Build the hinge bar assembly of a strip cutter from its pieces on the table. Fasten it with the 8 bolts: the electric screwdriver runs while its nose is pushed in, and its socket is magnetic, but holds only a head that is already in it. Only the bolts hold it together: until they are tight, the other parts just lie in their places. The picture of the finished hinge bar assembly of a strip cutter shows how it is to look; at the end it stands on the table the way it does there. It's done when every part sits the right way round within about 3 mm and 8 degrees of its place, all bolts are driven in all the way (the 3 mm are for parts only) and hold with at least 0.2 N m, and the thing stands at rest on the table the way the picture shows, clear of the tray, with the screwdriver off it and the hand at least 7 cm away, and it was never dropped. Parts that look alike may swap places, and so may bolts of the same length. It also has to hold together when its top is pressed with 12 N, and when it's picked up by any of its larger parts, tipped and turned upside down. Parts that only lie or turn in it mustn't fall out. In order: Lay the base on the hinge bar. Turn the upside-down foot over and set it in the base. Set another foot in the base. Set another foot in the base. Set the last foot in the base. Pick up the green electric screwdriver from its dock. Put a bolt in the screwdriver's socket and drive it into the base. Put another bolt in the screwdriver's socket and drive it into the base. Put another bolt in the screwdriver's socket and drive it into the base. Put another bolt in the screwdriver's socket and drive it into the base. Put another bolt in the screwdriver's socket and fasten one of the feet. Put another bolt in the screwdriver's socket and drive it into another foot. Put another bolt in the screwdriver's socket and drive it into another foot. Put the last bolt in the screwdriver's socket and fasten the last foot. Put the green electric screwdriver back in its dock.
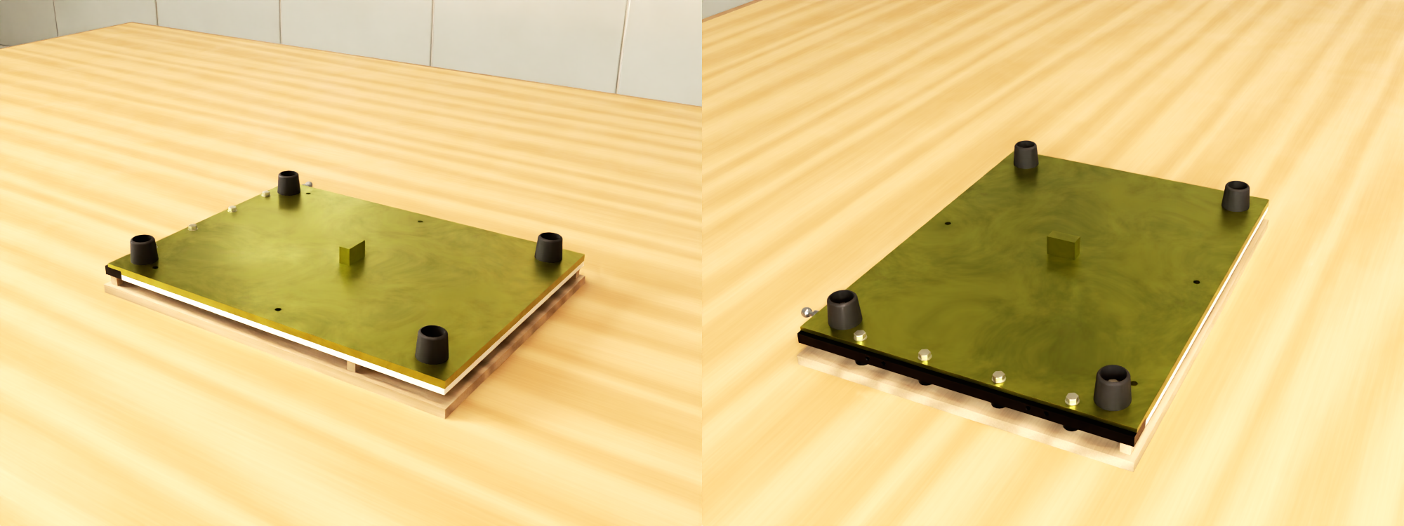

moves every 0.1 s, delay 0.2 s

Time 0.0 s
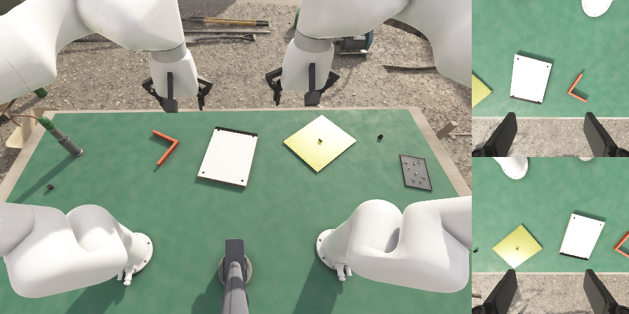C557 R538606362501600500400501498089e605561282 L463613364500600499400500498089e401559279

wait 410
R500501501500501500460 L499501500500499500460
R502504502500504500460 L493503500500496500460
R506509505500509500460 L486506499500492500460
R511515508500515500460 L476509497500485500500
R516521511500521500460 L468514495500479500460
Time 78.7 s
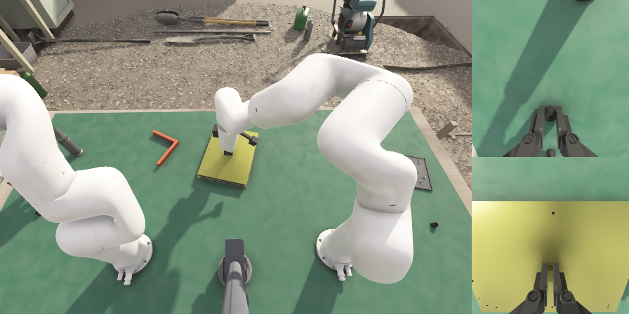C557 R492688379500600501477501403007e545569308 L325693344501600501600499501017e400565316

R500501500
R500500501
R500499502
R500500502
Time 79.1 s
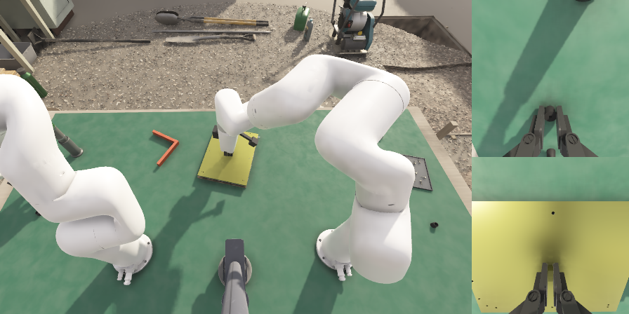C557 R492689379500600500477500403008e545569309 L325693344500600501600499501017e400565316

hold
R499500501
hold
R499498501
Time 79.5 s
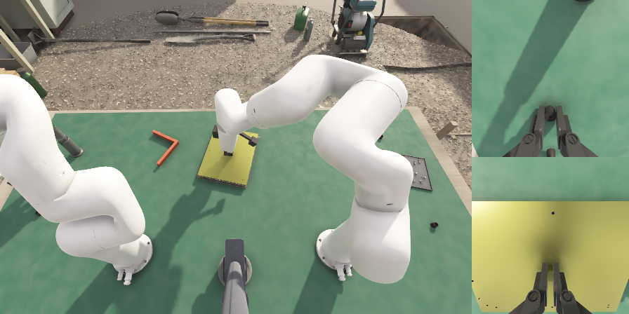C557 R492689380500600500477500403007e544570309 L325693344501600501600499501017e400565316

hold
R498498501
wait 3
R499497500
R499498499
R500498498
R500499498
hold
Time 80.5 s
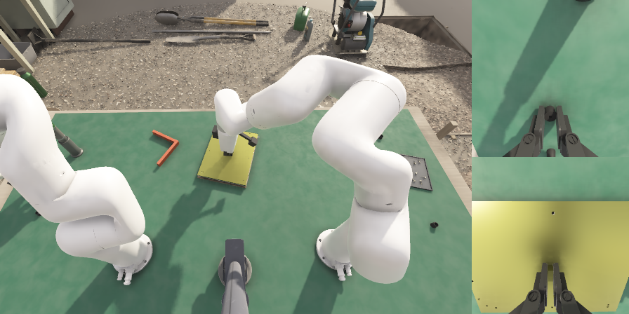C557 R492689380500600500477500403008e544570309 L325693344501600501600499501017e400565316

R500500499
R499501499
hold
hold
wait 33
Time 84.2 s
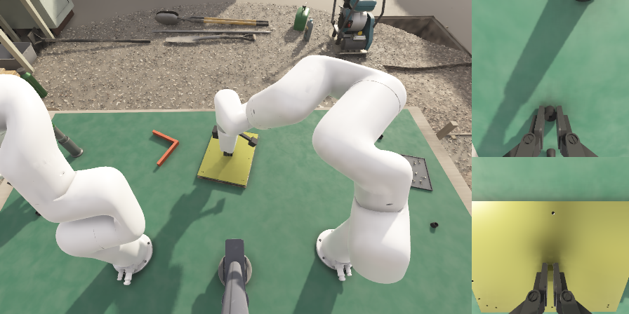C557 R492689380500600500477500403007e544570309 L325693344501600501600499501017e400565316

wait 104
R500503499500499500520
L499496500
L499491500
L499484500
R501501500 L501480500
R501498500 L505476501500501499500
R501493500 L511475503500503497500
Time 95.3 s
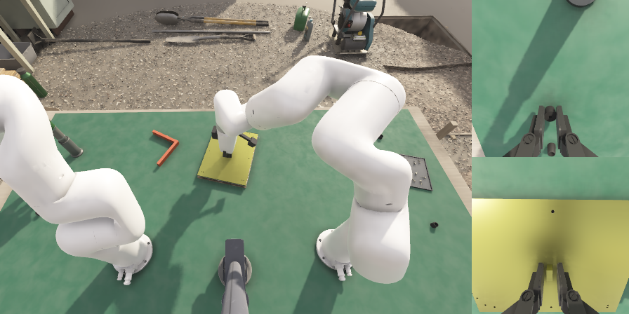C557 R492690379500600500478500402028e544570309 L324688344500600501600500500017e402563311

R500484500 L520478505500506494500
R500479500500498501500 L530483508500509491500
R502477500500492504500 L540487511501511488500
R504480500501487506505 L547490513502513486500
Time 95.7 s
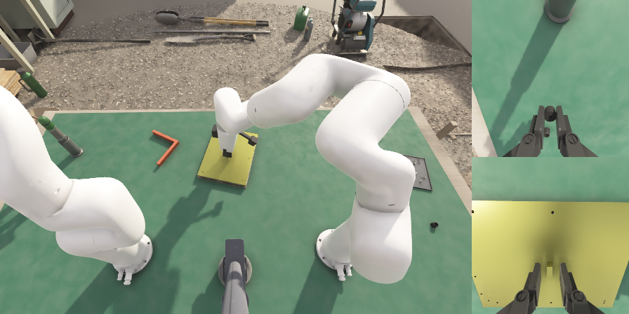C557 R492685379500600500478500402028e547568308 L331679345506600501600494494017e404559299

R505484501502481509500 L550491514503514485500
R505488501502476511500 L552492514503514484500
R508492503503474512497 L550492515504513485500
R505492502505472514500 L549492516505513485500
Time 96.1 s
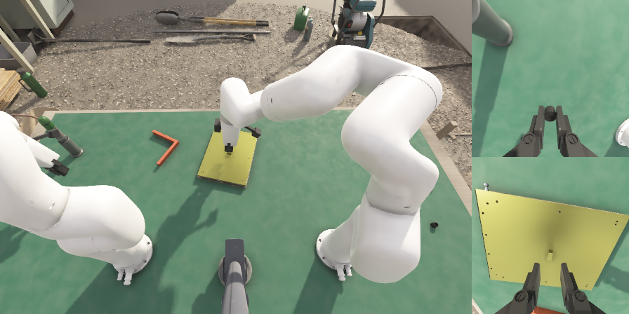C557 R493677380489599501502501400033e556563307 L351674351526597501593475474017e406558293

R507493503507471514500 L550491516507513485500
R507493503508471514500 L552491515507513484500
R506492502510472514500 L551492512507512485500
R507492502511474514500 L551492512508512485500
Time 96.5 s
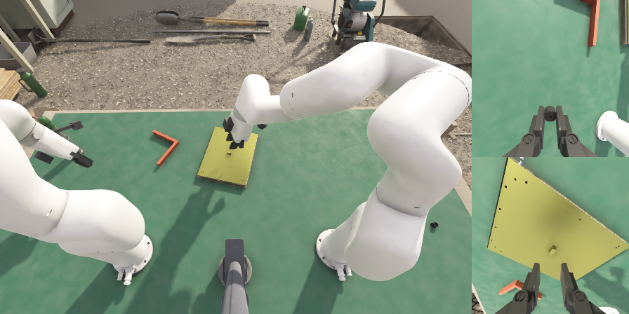C557 R496674381469595500542513410030e564561306 L373670357546589502579460455017e407558291

R507492502512474514500 L550492513509512485500
R507491503514474514500 L551492515509511485500
R506492502515475513500 L550491514510510485500
R507492502517476514500 L553489514511510485500
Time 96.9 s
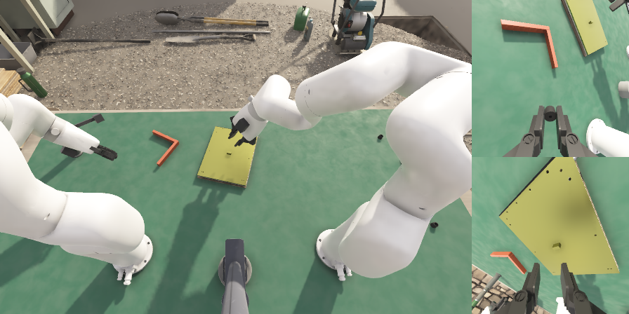C557 R499670382450587499567538437030e568560305 L395667363564577501560451436017e408558292

R507492502518477514500 L550490514511509485500
R507493502518478513500 L549490513511508485500
R507491503520478514500 L550492512512508485500
R507491502521479514500 L548492513513507485500
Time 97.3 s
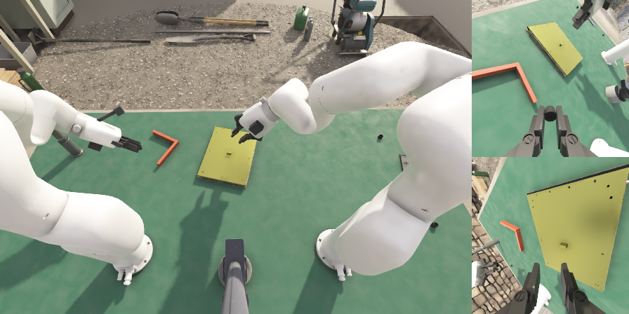C557 R502667382434575499573564476030e572559304 L417662369579561501538452421017e409558296

R507491503522481514500 L549494513513506485500
R506492502523482514500 L549493513513505485500
R507493502523483514500 L550493512513505485500
R508492502524484514500 L550492513514504486500
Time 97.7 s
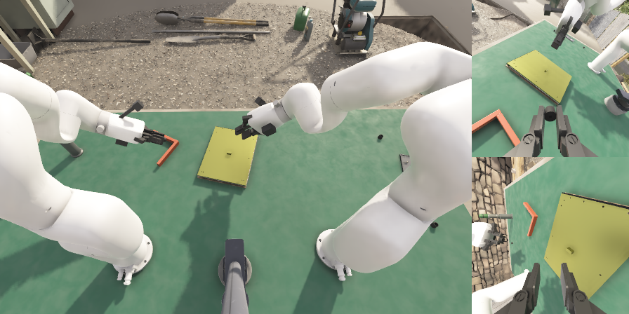C557 R505663384420560499558579520030e573559305 L438658374591542502520462410017e412559303

R508491503526486514500 L551493514514503486500e515506522
R507492502526487514500 L550493513514502486500
R507492503526488514500 L548494514514502486500
R507492503526490514500e494505515 L546494514513501486500
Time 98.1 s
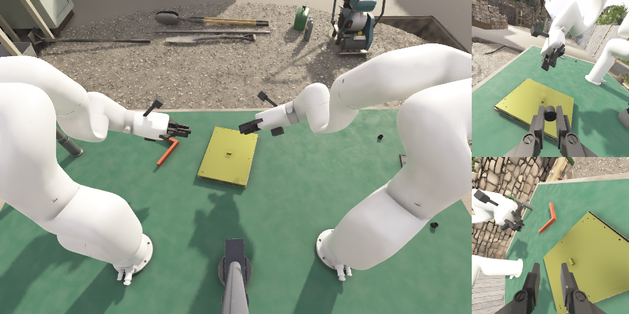C557 R508659384409542499533573560030e574560309 L460655380597522501506478403017e418562311

R507492502527491514500 L546495512511501488500
R507492502528493514500 L542495510509499491500
R507492502528494514500 L536497506506499494500
R506492502527495514500 L528499504503499497500
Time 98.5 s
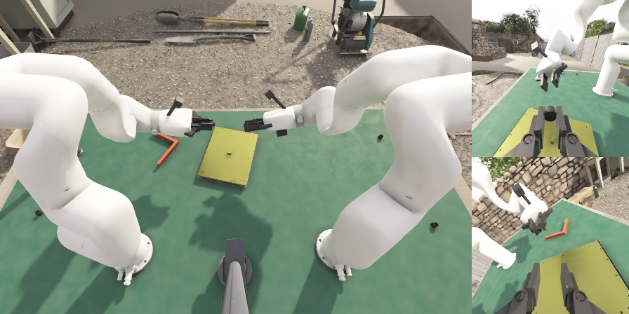C557 R511656386403524499510546588030e572562315 L480652385600504501501496400017e424566320

R501492502524497512500 L519500502
R494494501519498510500 L511500500
R488496500513498507500 L503500501
R487499500508499504500
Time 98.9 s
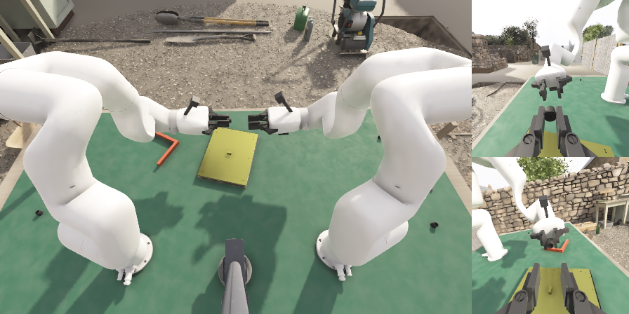C557 R512652386400506498499510599030e571565322 L491651386600500502502500400017e427567321

R486499500
R489501499
R494500500
hold
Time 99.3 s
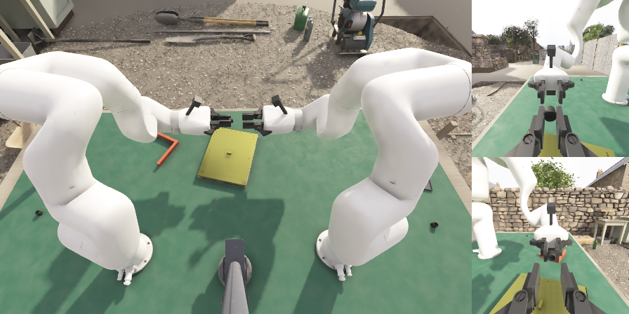C557 R507651386400501497497500600030e569566323 L492651387600500502502500400017e427567321

hold
hold
hold
hold
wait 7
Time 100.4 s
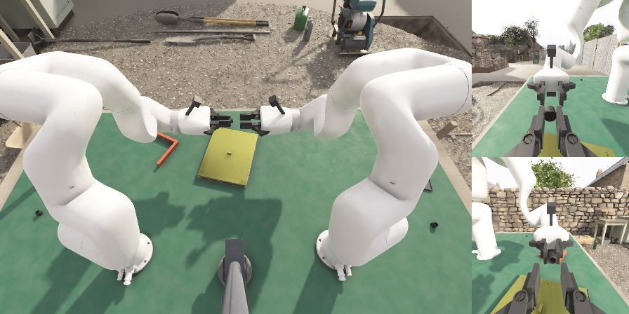C557 R506651386400501497497500600030e569566323 L492651387600500502502500400017e427566321

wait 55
R498500501
R496499501500499500500
R494499501500497500500
R493499502500497499500
R491499503500497499500
R490499502500497499500
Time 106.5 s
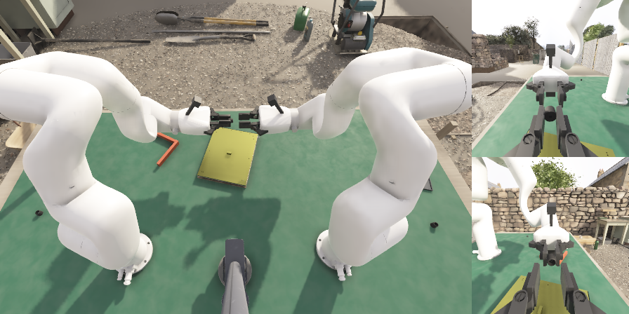C557 R504651387400501495495500600030e568567324 L492651387600500502502500400017e427566321

R491501500
R492500500500499500500
R493501500
R494500500
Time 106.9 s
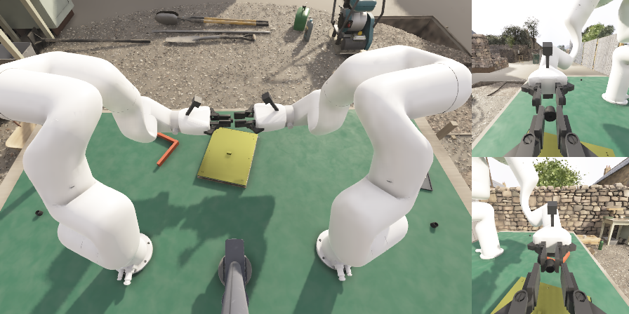C557 R500651387400502491491500600030e566568325 L492651387600500502502500400017e427566321

R496500499
hold
hold
R500500500500500500470
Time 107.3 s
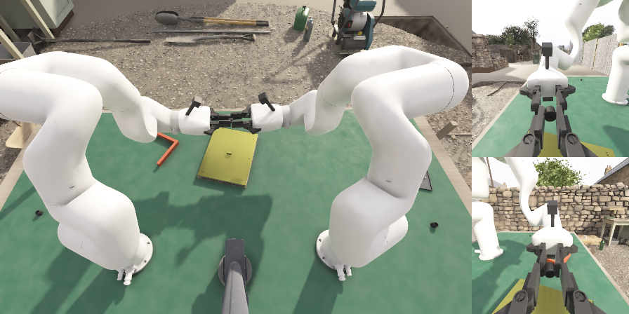C557 R498651387400502491491500600030e566568325 L492651387600500502502500400017e427566321

hold
hold
hold
hold
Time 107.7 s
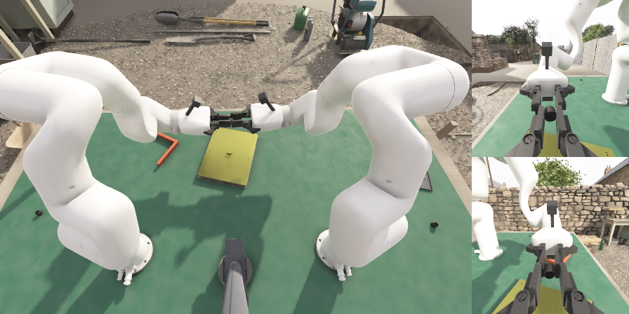C557 R498651387400502491491500600018e566568325 L491651387600500502502500400017e427567321

hold
L501500500
hold
hold
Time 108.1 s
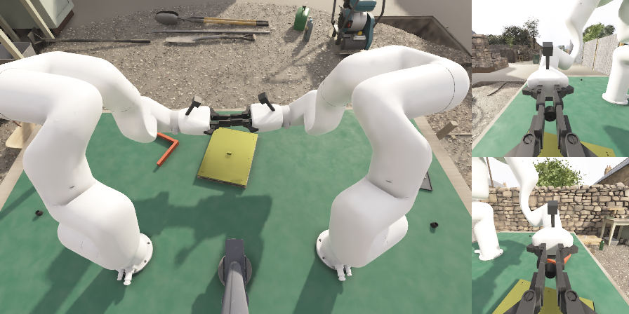C557 R498651387400502491491500600015e566568325 L491651387600500502502500400017e427566321

hold
hold
hold
hold
hold
hold
hold
hold
hold
R499500500
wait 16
L501500500500500500514
L501500500500500500513
hold
hold
hold
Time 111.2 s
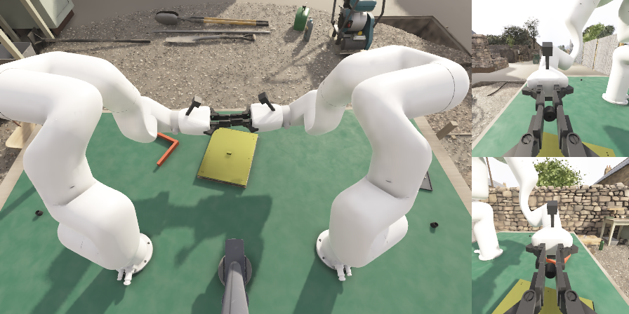C557 R498651388400502491491500600015e566568325 L492651387600500502502500400028e427567321

hold
hold
L497500500
L493499500
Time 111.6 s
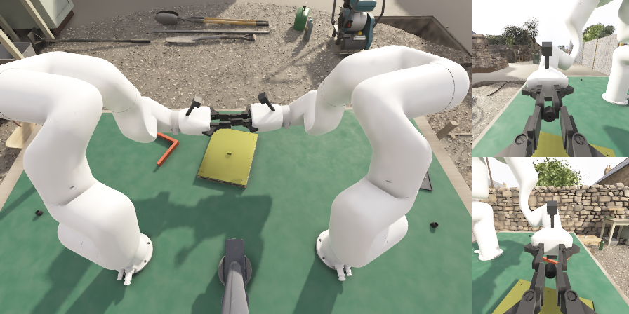C557 R498651388400502491491500600015e566568325 L492651387600500502502500400029e427567321

L487499499
L480500498
R502500500 L472501495498500502500
R505500499500500499500 L466501492495500504500
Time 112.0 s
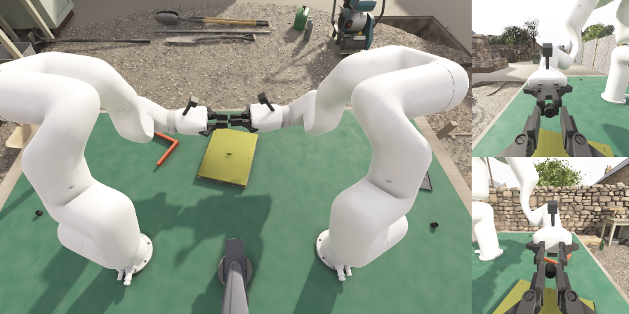C557 R498651387400502491491500600015e566568325 L487651386600500502502500400030e425566320

R508502497501500496500 L460503488491500507500
R509505494502500492500 L454506484488499510500
R506509488503500487500 L451507482486498512500
R505511483504500481500 L452507480484498513500
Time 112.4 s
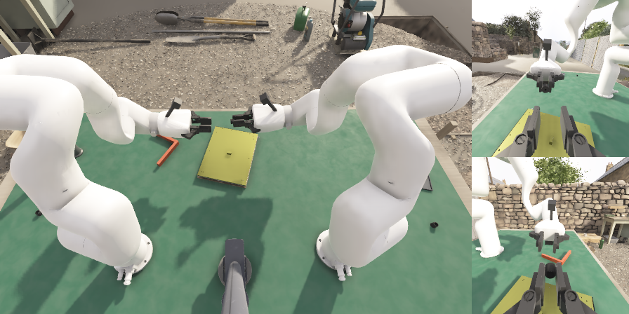C557 R501652386401508491491499600015e567566322 L469653381599510503504488401030e419563314

R504514478505499475500 L450507480483497514500
R504517477506498471500 L451507481483497514500
R503518475506498469500 L452508480483496514500
R503517475506498469500 L452509479484494515500
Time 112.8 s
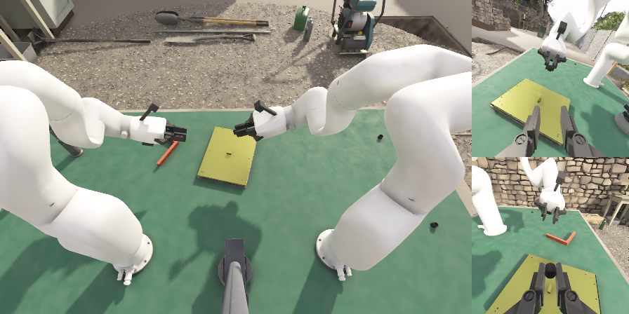C557 R503658377409541491488496599015e573560307 L448656372595530503514466407030e413559302

R502517476506498469500 L453508479484493515500
R502517475506497469500 L453507478484493515500
R502516475506496470500 L453505480485493515500
R501516475505496470500 L451506481486491515500e494501474
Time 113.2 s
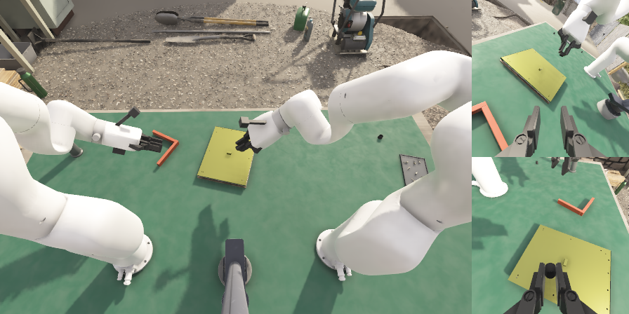C557 R504666366436577493482494598015e579557295 L428659363587549503532449420030e409557289

R501516475505497470500 L452507481486490515500
R502517474504496470500 L451508480486490515500
R502517479503496474500 L452507480487490514500
R501519482502497478500 L448508479488488515500
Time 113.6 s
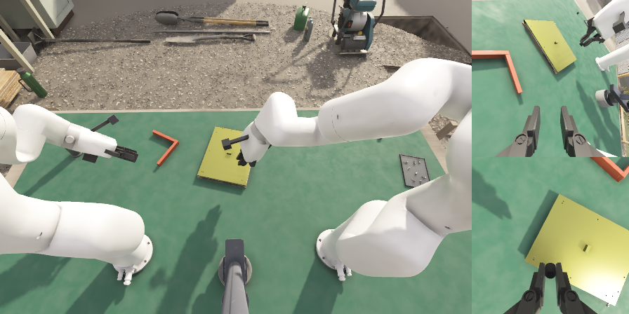C557 R505673356475597498475496597015e578557291 L407662354574567503553443437030e407558279

R500518488501498485500 L450509479488488515500
R499518492501499491500 L448509478489487515500
R499515496501500496500 L450508478490486515500
R500511498 L453507478491486515500
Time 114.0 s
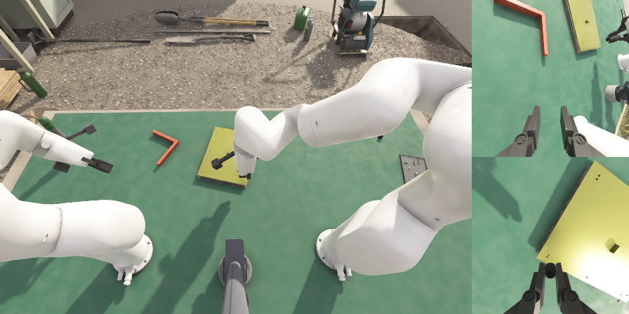C557 R505680350499600500471500596015e572558296 L385666344558581503575448460030e409558275

R501506500 L453507479491486515500
R501503500 L449507481492485515500
L449506482493485515500
L449506480494484515500
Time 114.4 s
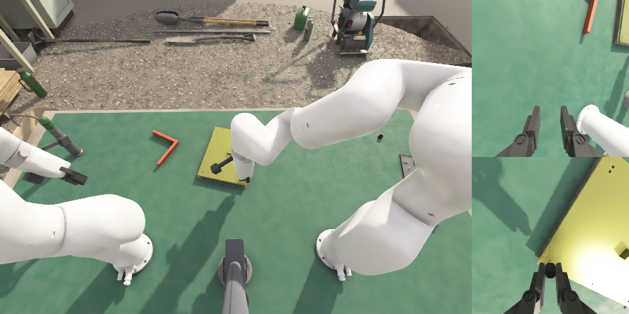C557 R505684350500600500471500596015e570558298 L364669335540592502591461484030e410558274

L451506479495484515500
L449505477495483516500
L451507478496484515500
L456510481498486513500
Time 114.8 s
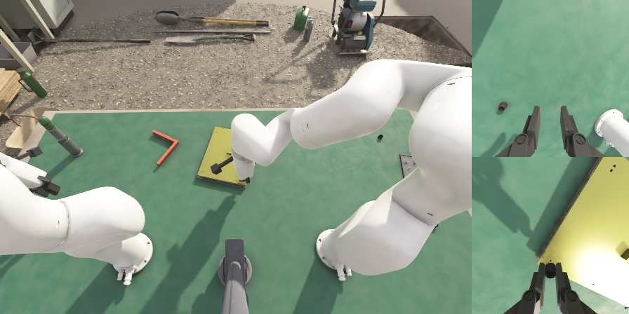C557 R505684350500600500471500596015e570558298 L343672326518598502598481510030e410558277

L464514484498488511500
L473515488499491509500
L484514494500495506500
L492511498
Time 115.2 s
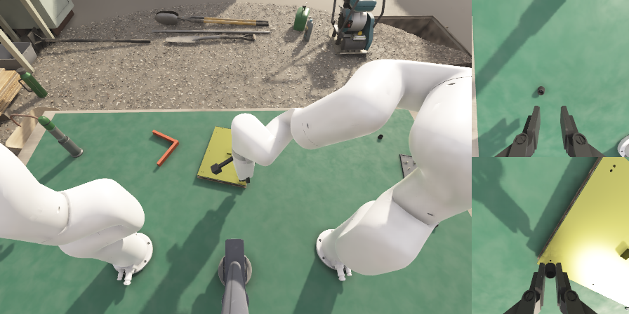C557 R505684350500600500471500596015e570558298 L327677319503600501596497528030e406558285

L497507501
L499503500
L500501500
hold
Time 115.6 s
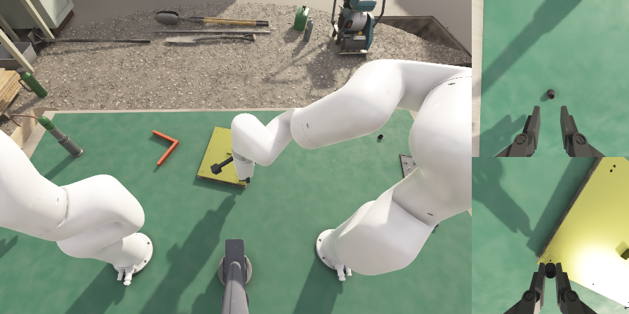C557 R505684350500600500471500596015e570558298 L325680318501600501596499529030e405558288

hold
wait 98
L500501500
R500501500 L500505500
R500503500 L500510501
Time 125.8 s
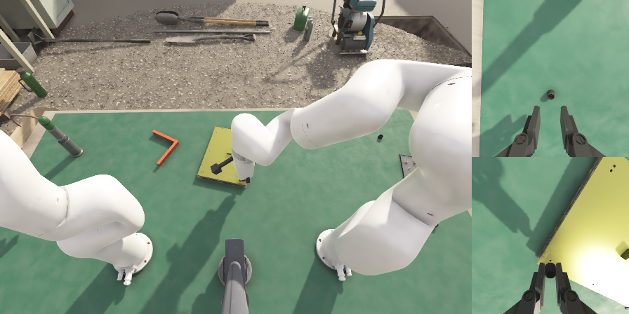C557 R505684350500600500471500596015e570558298 L325681318500600501596499529030e405558288

R500505499 L501516501
R500506499 L500519501
R500507499 L501520501
R500506499 L501518502
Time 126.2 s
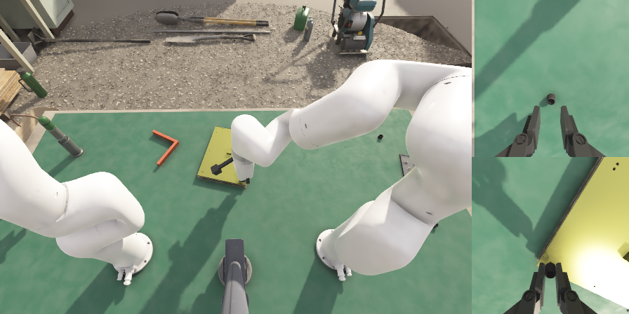C557 R505686350500600500471500596015e569559299 L325687319501600501596499529030e402559295

R500505500 L501514501
R500503500 L499510500
R500502500 L499506499
L500503500
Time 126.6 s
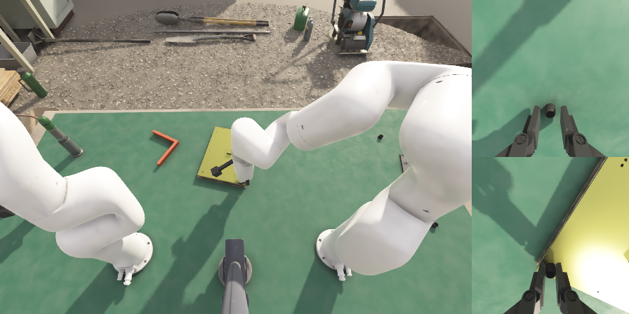C557 R505688349500600500471500596015e568559300 L325693319501600501596499529030e398561302

hold
hold
hold
L500500500500500500470
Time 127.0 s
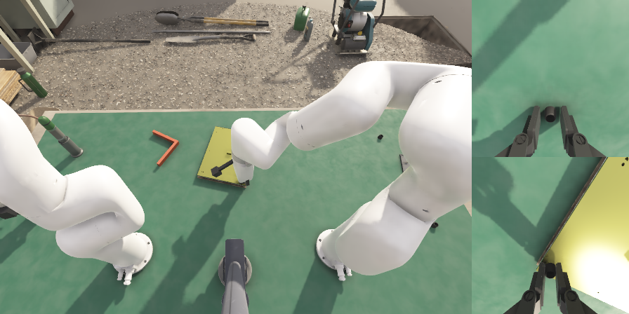C557 R505688349500600500471500596015e568559300 L325694319500600501596499529030e398561302

hold
hold
hold
hold
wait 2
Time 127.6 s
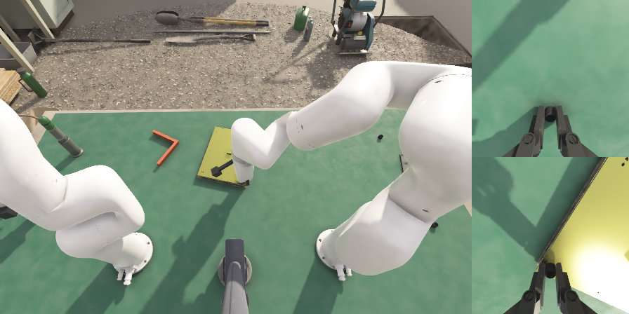C557 R505688349500600500471500596015e568559300 L325694319501600501596499529016e398561302

hold
hold
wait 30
R500501500500500500515 L500498499
L500494499
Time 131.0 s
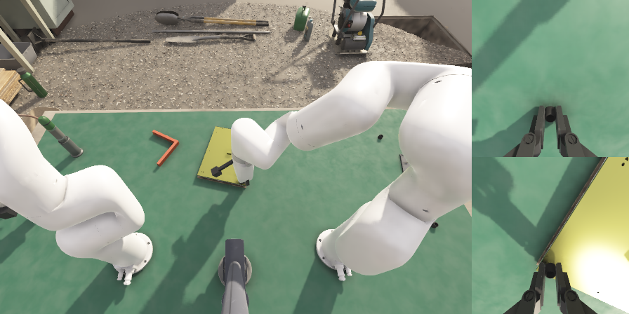C557 R505688349500600500471500596015e568559300 L325694319500600501596499529016e398561302

L500489499
L501483500
R500499501 L505479502
R500497501 L512478504
